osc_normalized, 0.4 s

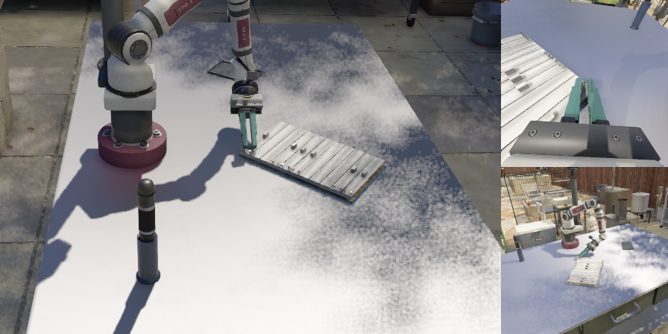R 292 -33 39, 0 -88 -47, -100 -1 0, 11. Camera 69 -1439 925, 13 82 -56, 99 -12 7

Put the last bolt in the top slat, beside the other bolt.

[0.019, 0.250, 0.219, 0.113, -0.252, -0.128, 0.73]
